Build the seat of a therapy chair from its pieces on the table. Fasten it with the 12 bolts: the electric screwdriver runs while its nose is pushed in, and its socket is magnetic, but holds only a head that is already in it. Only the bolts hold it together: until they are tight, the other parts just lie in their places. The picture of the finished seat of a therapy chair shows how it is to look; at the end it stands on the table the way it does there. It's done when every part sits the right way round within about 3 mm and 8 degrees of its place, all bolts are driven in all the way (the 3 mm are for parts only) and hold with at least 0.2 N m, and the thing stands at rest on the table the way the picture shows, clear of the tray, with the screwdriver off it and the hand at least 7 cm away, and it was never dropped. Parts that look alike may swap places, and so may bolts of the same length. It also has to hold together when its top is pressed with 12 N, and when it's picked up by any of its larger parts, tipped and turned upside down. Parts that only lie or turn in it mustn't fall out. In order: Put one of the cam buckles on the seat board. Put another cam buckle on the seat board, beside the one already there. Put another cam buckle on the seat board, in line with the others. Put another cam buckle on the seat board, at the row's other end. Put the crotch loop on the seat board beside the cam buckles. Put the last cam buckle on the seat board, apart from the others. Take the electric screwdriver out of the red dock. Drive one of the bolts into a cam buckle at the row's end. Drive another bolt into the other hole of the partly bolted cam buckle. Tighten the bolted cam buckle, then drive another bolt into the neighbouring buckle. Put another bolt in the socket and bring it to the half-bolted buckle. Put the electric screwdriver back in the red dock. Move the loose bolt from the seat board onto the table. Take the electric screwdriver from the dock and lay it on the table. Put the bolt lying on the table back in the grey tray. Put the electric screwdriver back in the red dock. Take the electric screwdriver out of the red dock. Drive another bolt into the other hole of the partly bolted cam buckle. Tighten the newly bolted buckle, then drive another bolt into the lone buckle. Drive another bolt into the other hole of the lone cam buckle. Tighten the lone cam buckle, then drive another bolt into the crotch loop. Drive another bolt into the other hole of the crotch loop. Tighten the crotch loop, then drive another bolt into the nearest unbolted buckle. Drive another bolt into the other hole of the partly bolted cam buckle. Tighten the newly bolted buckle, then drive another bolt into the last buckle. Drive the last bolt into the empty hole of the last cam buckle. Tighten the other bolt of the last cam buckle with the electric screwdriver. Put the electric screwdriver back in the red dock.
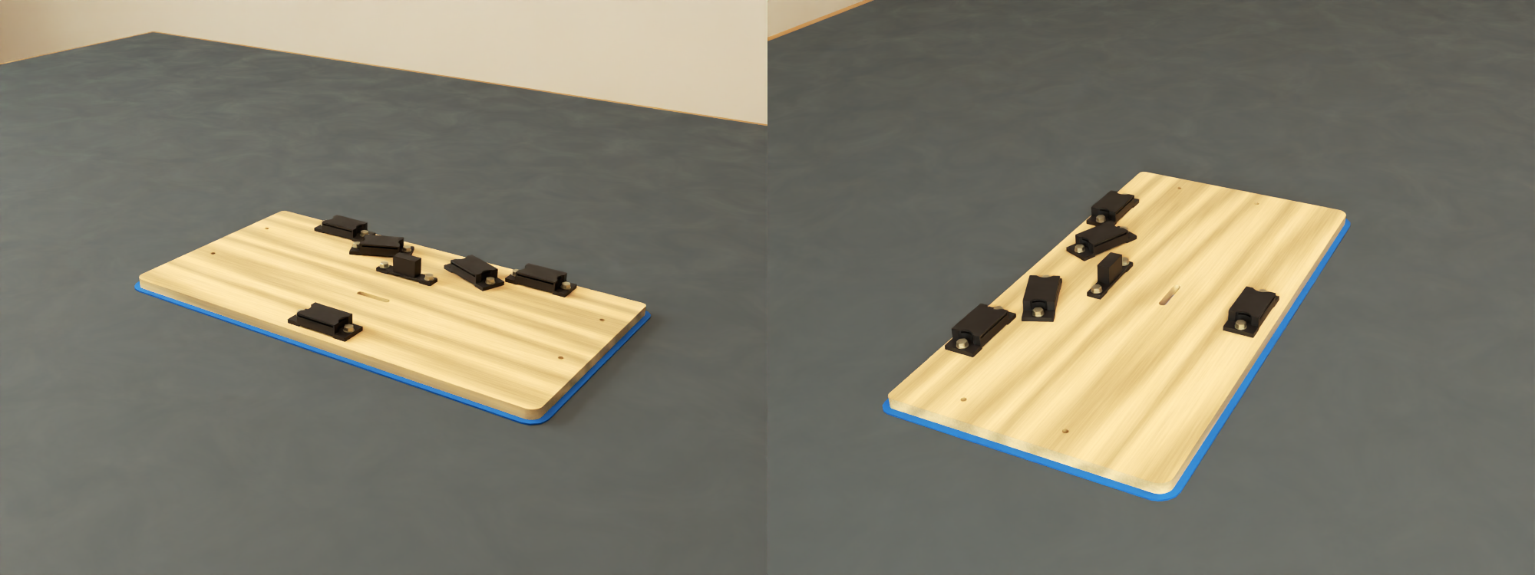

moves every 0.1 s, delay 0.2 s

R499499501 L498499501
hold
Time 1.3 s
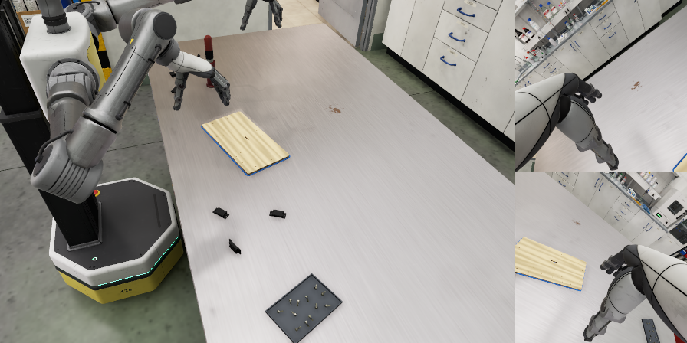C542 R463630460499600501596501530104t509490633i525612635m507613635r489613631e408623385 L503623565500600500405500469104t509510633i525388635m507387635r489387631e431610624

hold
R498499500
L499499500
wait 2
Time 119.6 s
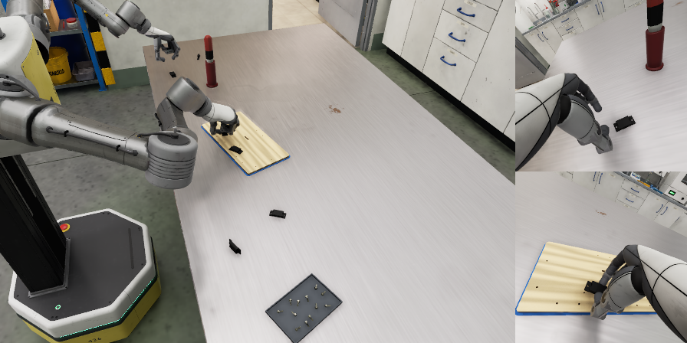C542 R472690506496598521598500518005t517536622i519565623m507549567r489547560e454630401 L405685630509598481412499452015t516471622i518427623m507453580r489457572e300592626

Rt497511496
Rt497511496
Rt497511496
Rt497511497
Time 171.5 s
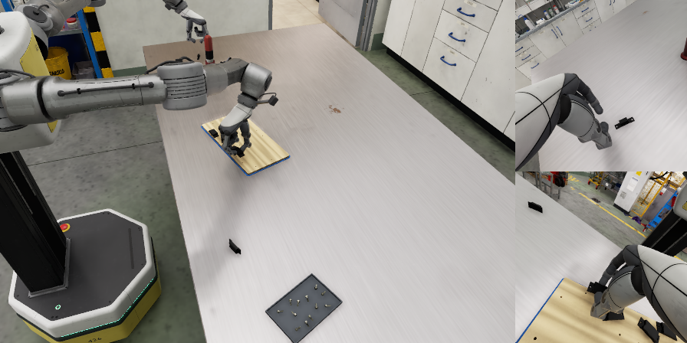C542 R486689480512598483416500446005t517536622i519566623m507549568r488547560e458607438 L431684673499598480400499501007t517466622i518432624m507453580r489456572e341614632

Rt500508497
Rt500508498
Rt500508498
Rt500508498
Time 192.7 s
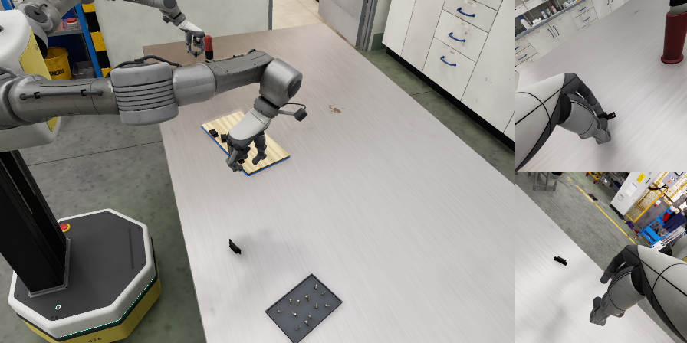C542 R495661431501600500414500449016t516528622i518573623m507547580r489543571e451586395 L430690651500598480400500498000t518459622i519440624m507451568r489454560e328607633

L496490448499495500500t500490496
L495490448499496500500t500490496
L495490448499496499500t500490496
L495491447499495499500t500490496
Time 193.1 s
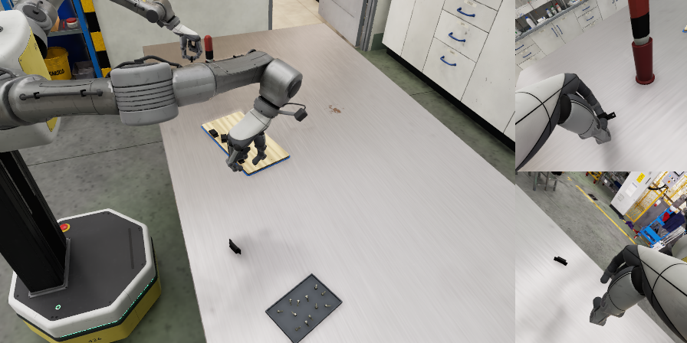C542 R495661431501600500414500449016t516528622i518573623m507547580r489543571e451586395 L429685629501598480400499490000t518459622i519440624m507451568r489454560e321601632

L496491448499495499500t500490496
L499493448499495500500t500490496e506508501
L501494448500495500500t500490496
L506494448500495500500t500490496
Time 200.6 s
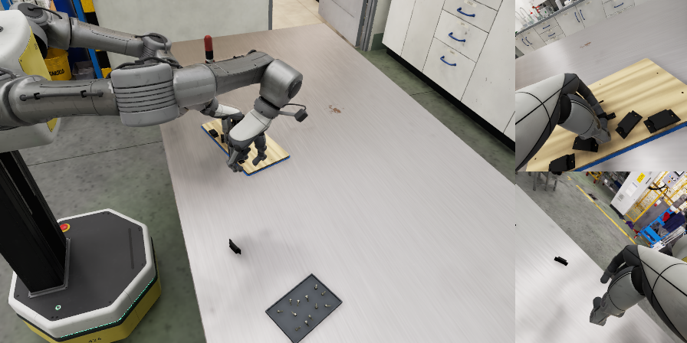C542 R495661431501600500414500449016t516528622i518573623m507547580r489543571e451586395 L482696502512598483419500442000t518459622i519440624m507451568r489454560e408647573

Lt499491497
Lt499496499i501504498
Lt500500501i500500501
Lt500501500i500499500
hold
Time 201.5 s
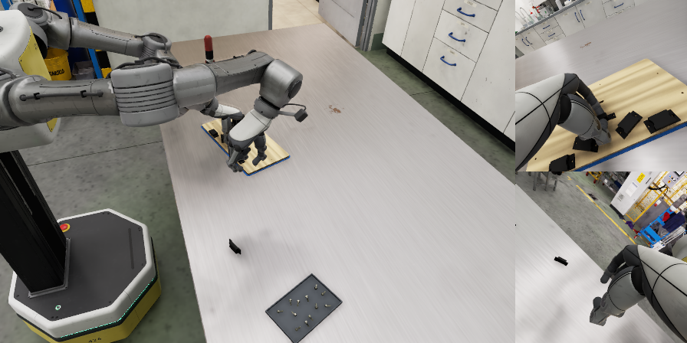C542 R495661431501600500414500449016t516528622i518573623m507547580r489543571e451586395 L482696502512598483419500442000t518461622i519438624m507451568r489454560e408647573

Lt499504500r500503507
Lt500501500m500500506r500503507
L499497500m499500506r500501506
L499495501m499500506
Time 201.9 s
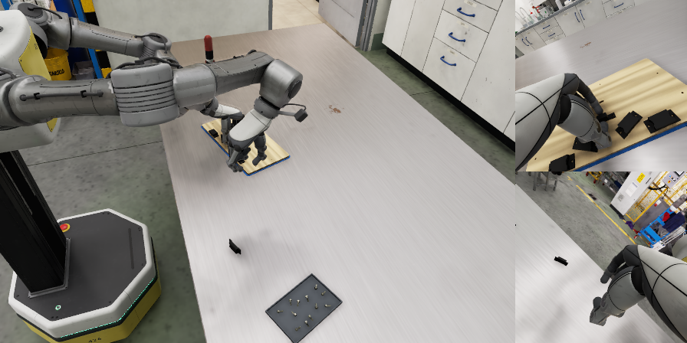C542 R495661431501600500414500449016t516528622i518573623m507547580r489543571e451586395 L482696502512598483419500442008t517466622i518432624m507453573r489456566e408647573

L498490502m500500502
L497485504m500500502
L495481506i500501500m500500502e502489507
L493479507m500500502
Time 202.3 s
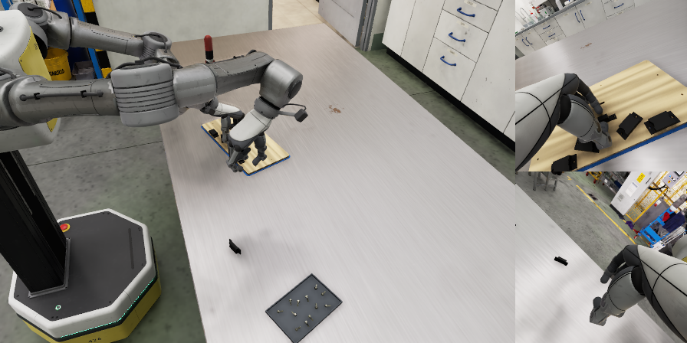C542 R495661431501600500414500449016t516528622i518573623m507547580r489543571e451586395 L482693503512598483418500442007t517466622i518432624m507453578r489457571e408646574

L494482508m500500501
L495487506
L497493504
L498497502
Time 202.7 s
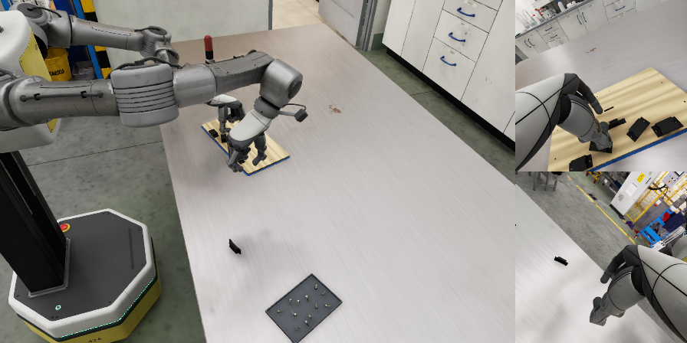C542 R495661431501600500414500449016t516528622i518573623m507547580r489543571e451586394 L480686505512598482419500442007t517466622i518432624m507453580r489457571e408642577

hold
hold
hold
L499499501
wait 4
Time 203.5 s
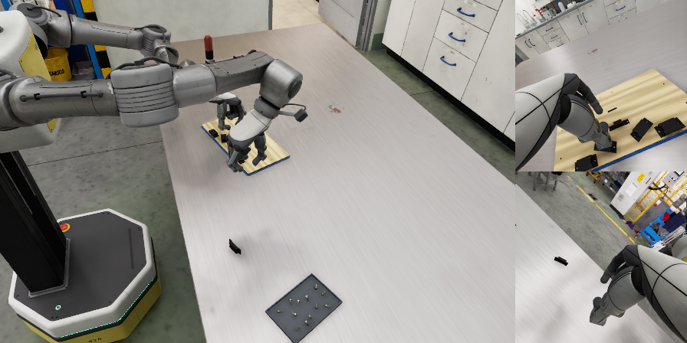C542 R495661431501600500414500449016t516528622i518573623m507547580r489543571e451586394 L480685506512598483419500442007t517466622i518432624m507453580r489457571e408641578

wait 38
R499500501500501500500
R499503503500503498500e503508501
R499507505500507496500e503515497
R499511507500512495500e502522493
R499513507501516493500e501527490
R499514507501520492500e499531486
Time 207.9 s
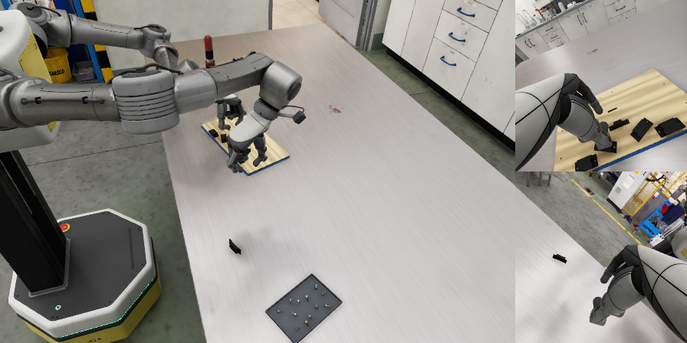C542 R495664432505600499409504458016t516528622i518573623m507547580r489543571e451592392 L479685506512598483418500442007t517466622i518432624m507453580r489457571e408641578

R500514504501525492500e498536483
R501512501502530492500e495537480
R501510496502533492500e491539478
R502506491502535493500e488538476
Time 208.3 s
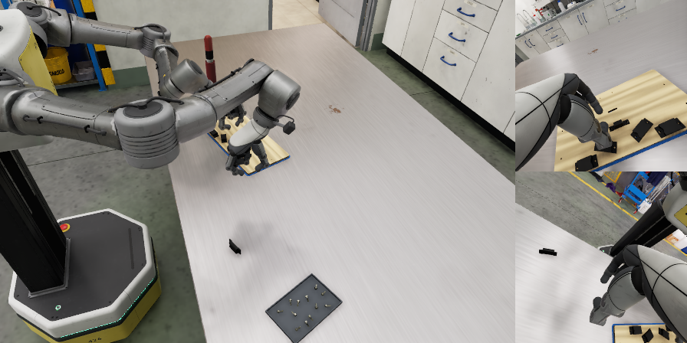C542 R497670434516599496401516494016t516528622i518573623m507547580r489543571e449605384 L480685506512598483418500442007t517466622i518432624m507453580r489457571e408641578

R503503486502537494500e485536476 Le501499499
R503499482502537496500e484531477
R501497478502536497500e483526478
R501498477502532498500e483525481
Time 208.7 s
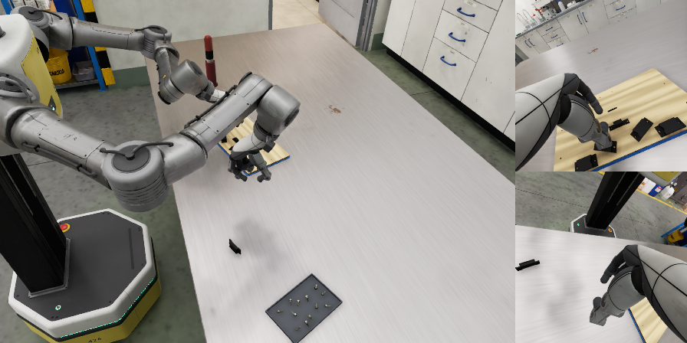C542 R498672428520597488415524546016t516528622i518573623m507547580r489543571e443620373 L480684506512598483419500442007t517466622i518432624m507453580r489457571e409641578

R501496479502528499500e485520485
R500496483501523499500e488515488
R500496487500516499500
R500496492500509500500e497506497
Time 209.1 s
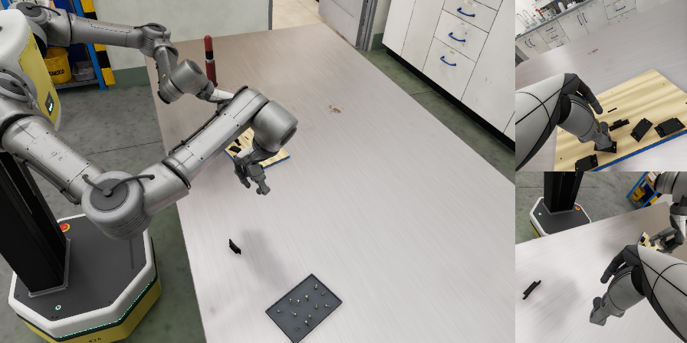C542 R499671418516597482443523579016t516528622i518573623m507547580r489543571e435628364 L480685506512598483418500442007t517466622i518432624m507453580r489457571e408641578

hold
hold
hold
R498499501
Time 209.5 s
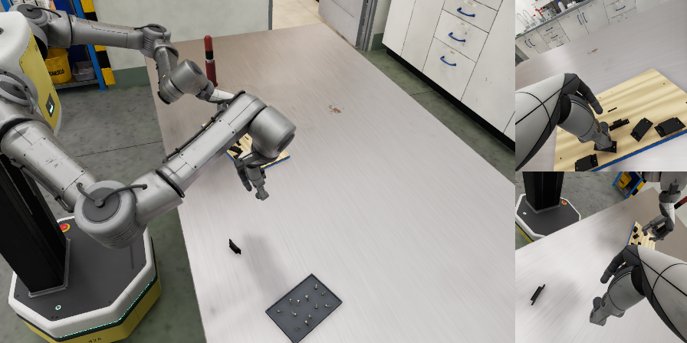C542 R499670416514597481450523583016t516528622i518573623m507547580r489543571e434629363 L480685506512598483419500442007t517466622i518432624m507453580r489457571e408641578

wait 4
R499499500
R498501496501505500500
R495505489502514501500
R493508482503524502500
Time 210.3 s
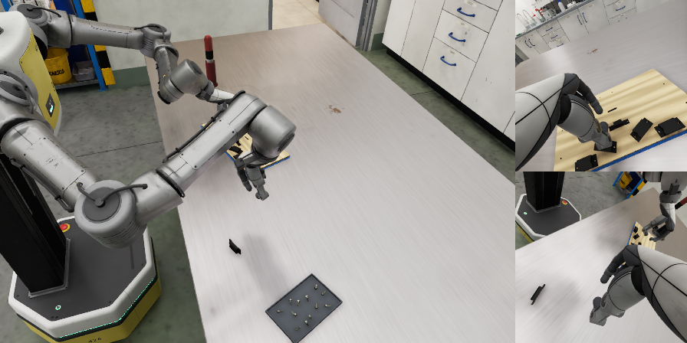C542 R499671415513597481452523585016t516528622i518573623m507547580r489543571e433629362 L480685506512598483418500442007t517466622i518432624m507453580r489457571e408641578

R492510474505533503500e473497473
R491509469507539504500
R490506467508543505500
R490502468509545506500e461482469
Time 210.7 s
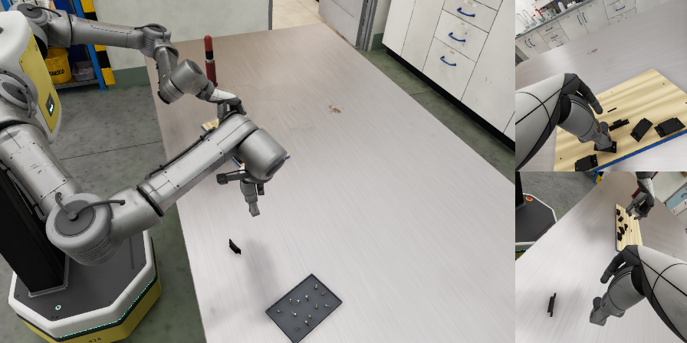C542 R495675404500599485494515599016t516528622i518573623m507547580r489543571e422628350 L480684506512598483418500442007t517466622i518432624m507453580r489457571e408641578

R492496471509544505500
R494492475509540505500
R496490482509534504500
R498490487508527503500
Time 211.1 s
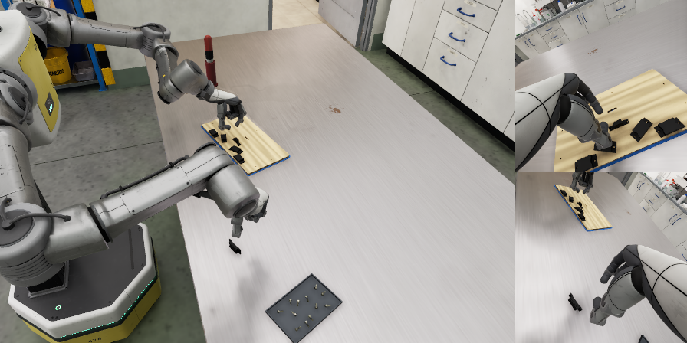C542 R492675392486599503555505583016t516528622i518573623m507547580r489543571e405618338 L479685506512598483418500442007t517466622i518432624m507453580r489457571e408641578

R498492492506518502500
R499495497504509500500
R499498499502503500500
R499498500500501500500
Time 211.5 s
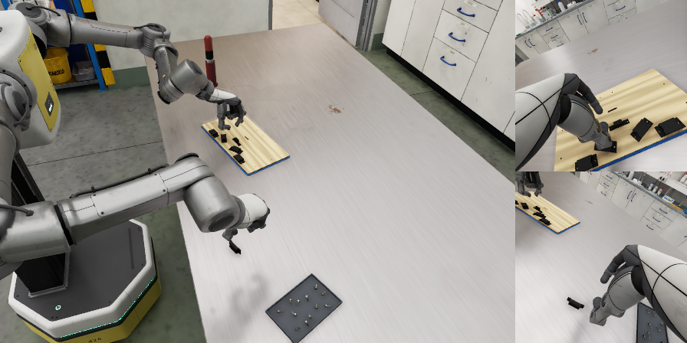C542 R491672389486598516577500564016t516528622i518573623m507547580r489543571e398610335 L479685506512598483419500442007t517466622i518432624m507453580r489457571e408641578

hold
hold
hold
hold
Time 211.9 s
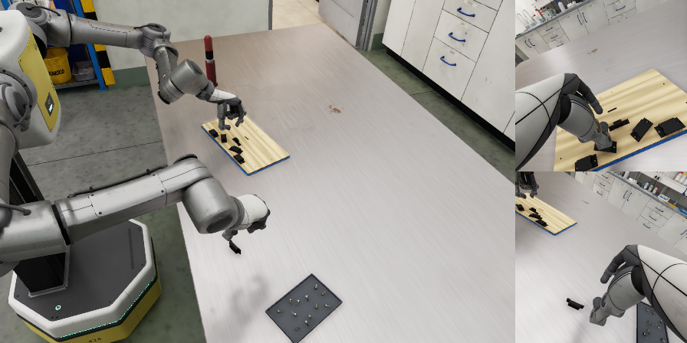C542 R491672389486598517577500564016t516528622i518573623m507547580r489543571e398610335 L480685506512598483419500442007t517466622i518432624m507453580r489457571e408641578

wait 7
R498501501t500501500 L497498503500501500500
R498507501 L493496508500502500500
R498514500 L487492516501504501500
R499523500 L479488526501507501500
R499526501 L473485533501510501500
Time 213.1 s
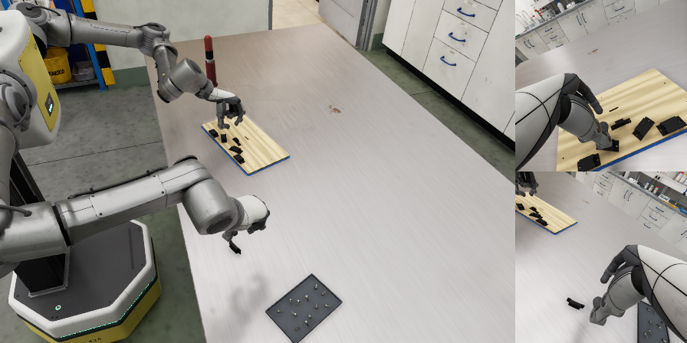C542 R491674389486598517577500564015t516529622i518573623m507547580r489543571e398612335 L478684508512598483417500444007t517466622i518432624m507453580r489457571e406640583

R498521501 L471483538501511501500e472485544
R497513501 L470483540502511501500
R498506501 L471483540502511501500
L474483540502512502500
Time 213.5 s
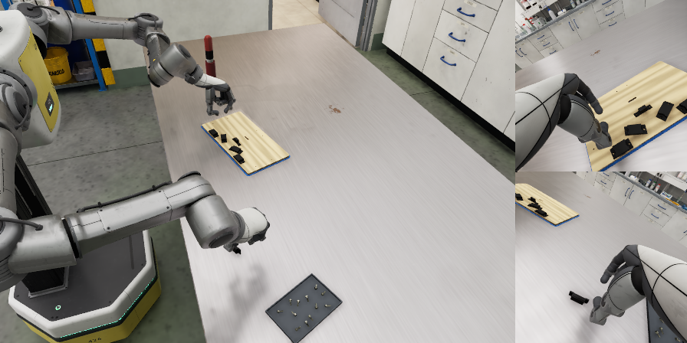C542 R491684389486598517577500564015t516529622i518573623m507547580r489543571e399618335 L466677523508598483410500456007t517466622i518432624m507453580r489457571e394634601

L475484543502513502500e459475539
Re502499501 L476485545502513501500
L477485546502512501500
L477486547502512501500
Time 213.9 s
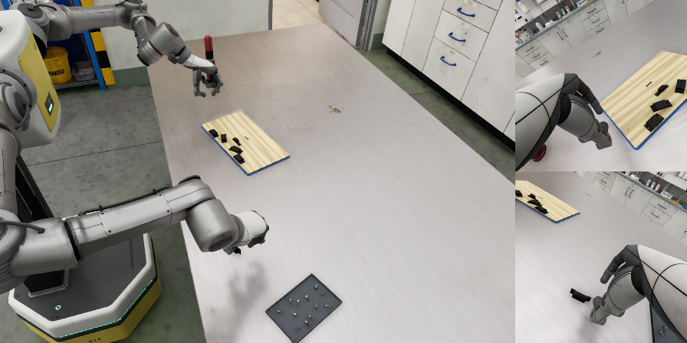C542 R491686389486598517577500564015t516529622i518573623m507547580r489543571e399618335 L455671541504599486404500474007t517466622i518432624m507453580r489457571e375625618

L476489546501512501500
L475489545501511500500
L473490544502511500500
L471491542502511500500
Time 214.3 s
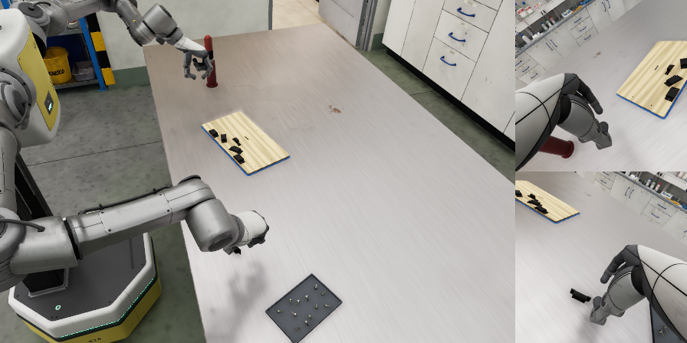C542 R491685389486598517577500563015t516529622i518573623m507547580r489543571e399618335 L445666561501599488400500492007t517466622i518432624m507453580r489457571e352613629

L470493542502510501500
L472494543501510501500
L475494545501511500500
L479494547502511500500
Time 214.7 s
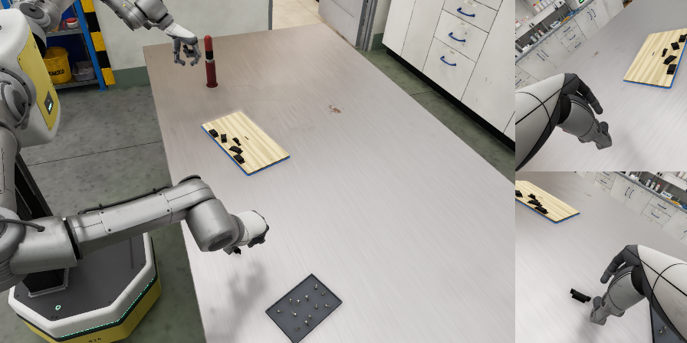C542 R491685389486598517577500563015t516529622i518573623m507547580r489543571e399618335 L432662580499600492400500508007t517466622i518432624m507453580r489457571e329600632

L485496549502511500500
R499499500 L489497550502511500500
L492498551502511500500
L493498552502511500500
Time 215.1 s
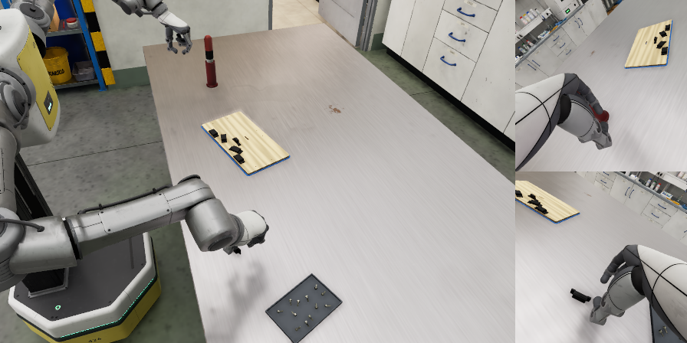C542 R491685389486598517577500563015t516529622i518573623m507547580r489543571e399618335 L425661601499600494403501524007t517466622i518432624m507453580r489457571e317591630

L495498551502511500500
L496500550503512500500
L497501549503512499500
L497502543502511499500
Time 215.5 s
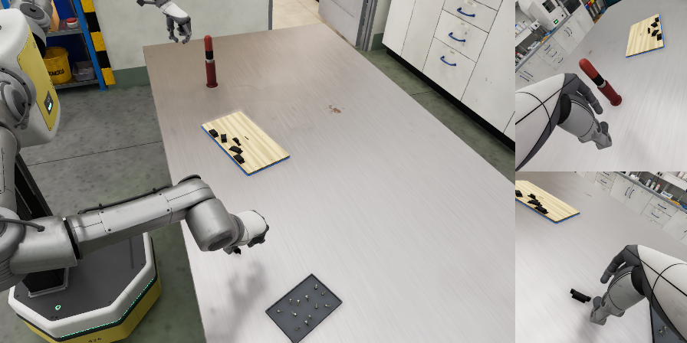C542 R491685389486598517577500564015t516529622i518573623m507547580r489543571e399618335 L422660624499600497408500540007t517466622i518432624m507453580r489457571e317591630

L497501531502508500500
L497500518501505500500
L498498508501502500500
hold
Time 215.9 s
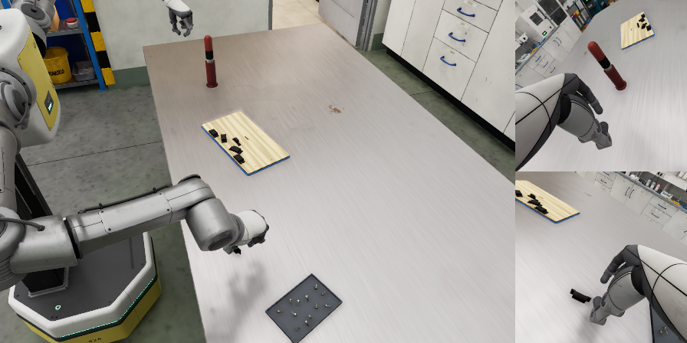C542 R491685389486598516577500564015t516529622i518573623m507547580r489543571e399618335 L421661641500600500415500553007t517466622i518432624m507453580r489457571e320595631

hold
L499500499
hold
hold
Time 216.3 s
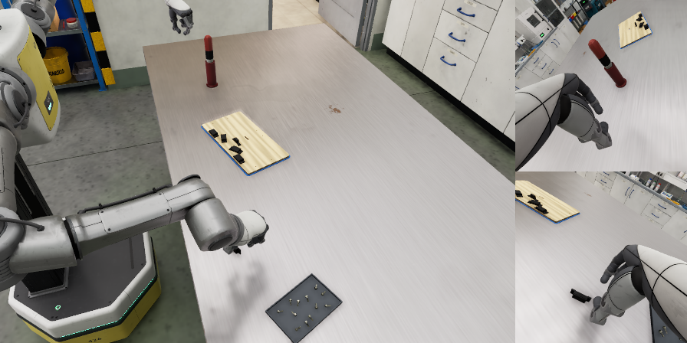C542 R491685389486598517577500564015t516529622i518573623m507547580r489543571e399618335 L421661642500600500415500553007t517466622i518432624m507453580r489457571e321595631

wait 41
R496503503
R492508507
R489512510
R488515511
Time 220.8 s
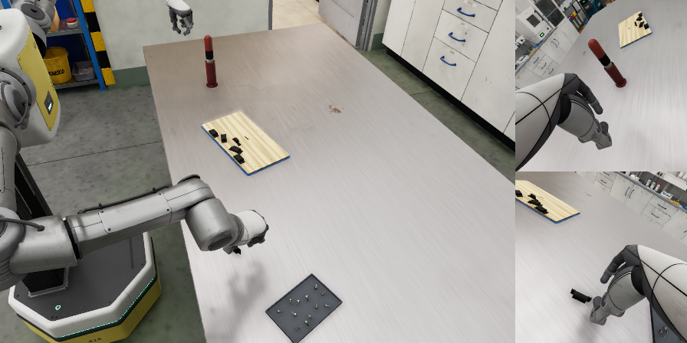C542 R490686390486598516577500564015t516529622i518573623m507547580r489543571e398618335 L421661642500600501415500553007t517466622i518432624m507453580r489457571e321595631

R492515508
R497514504
R501509503
R504504504
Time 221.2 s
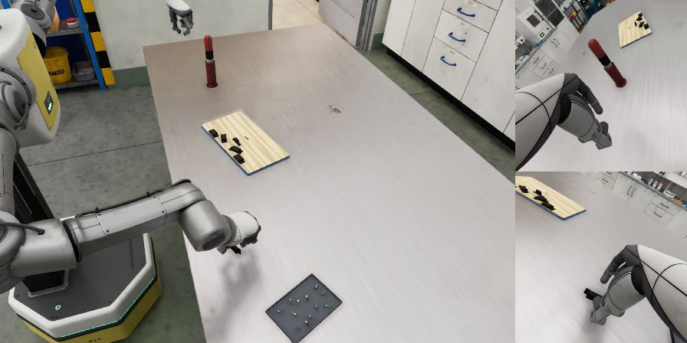C542 R486693394486598516577500564015t516529622i518573623m507547580r489543571e398622335 L421661642500600500415500553007t517466622i518432624m507453580r489457571e321595631

R505501505
R505499505
R504499503
R503499502
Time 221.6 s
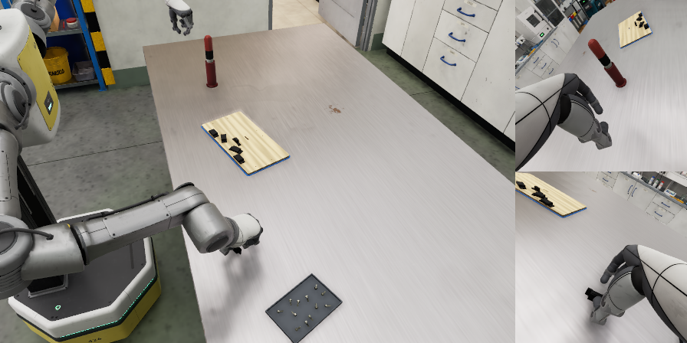C542 R488695396486598517577500563015t516529622i518573623m507547580r489543571e400625336 L421661642500600501415500553007t517466622i518432624m507453580r489457571e321595631

R501499501
hold
hold
hold
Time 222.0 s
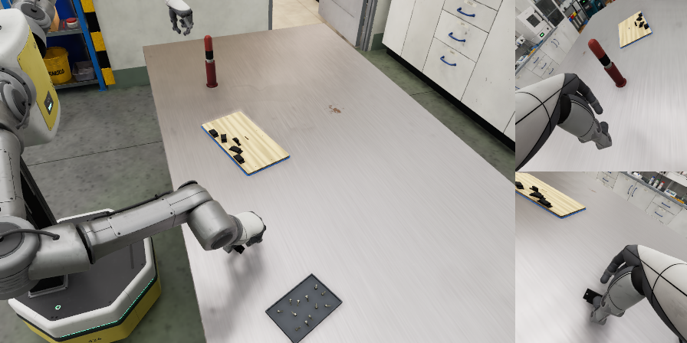C542 R490695397486598516577500564015t516529622i518573623m507547580r489543571e401626337 L421661642500600501415500553007t517466622i518432624m507453580r489457571e321595631

hold
hold
hold
hold
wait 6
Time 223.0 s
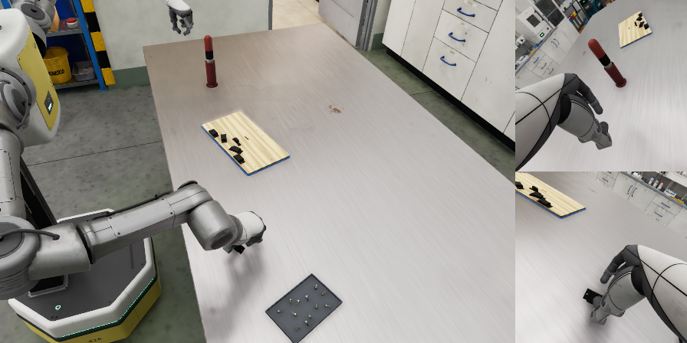C542 R490695397486598517577500564015t516529622i518573623m507547580r489543571e401625337 L421661642500600500415500553007t517466622i518432624m507453580r489457571e321595631

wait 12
R500499500
R500496500
R499493499
R500485495
R502478490
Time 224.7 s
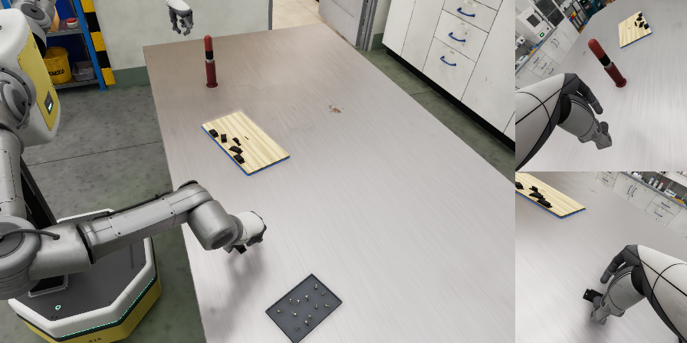C542 R490694397486598517577500564015t516529622i518573623m507547580r489543571e401625337 L421661642500600501415500553007t517466622i518432624m507453580r489457571e321595631

R502479488
R502484488
R501491492
hold
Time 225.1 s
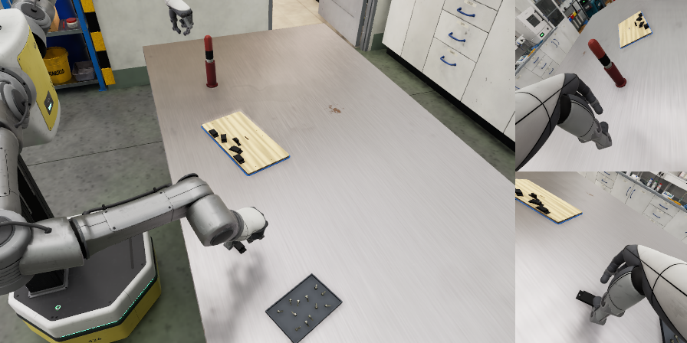C542 R491686393486598516577500563015t516529622i518573623m507547580r489543571e400619336 L421661642500600500415500553007t517466622i518432624m507453580r489457571e321595631

hold
hold
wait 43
R498501501
R496506504
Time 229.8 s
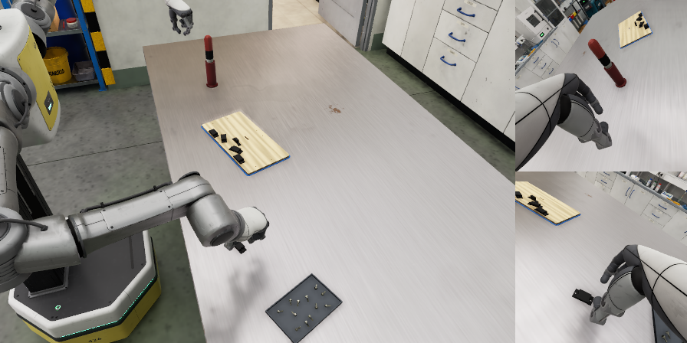C542 R491685392486598517577500564015t516529622i518573623m507547580r489543571e400619336 L421661642500600500415500553007t517466622i518432624m507453580r489457571e321595631

R494513507
R492519509
R491523508
R495521505
